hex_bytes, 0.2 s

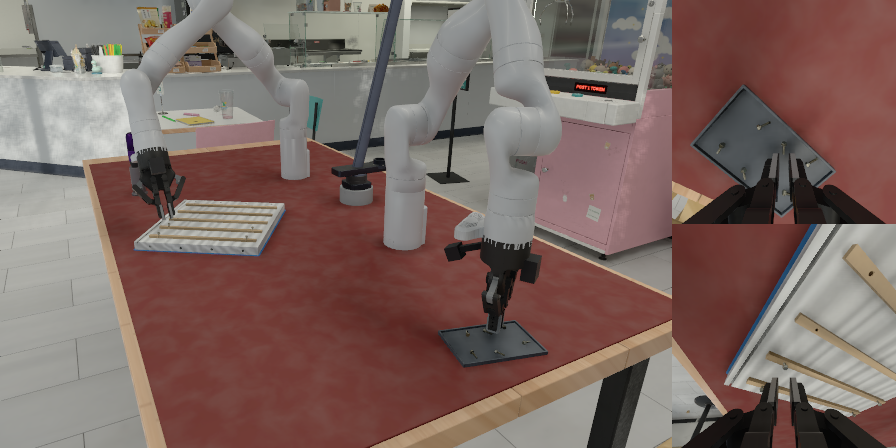R -418 418 1165, 24 90 -36, 88 -5 47, 12. L 269 449 727, 0 100 0, 54 0 84, 10. Camera 489, 0 36 93, 100 0 0

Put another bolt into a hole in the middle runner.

800800800800800800DBA80B7F782D8037FE7E1E1F
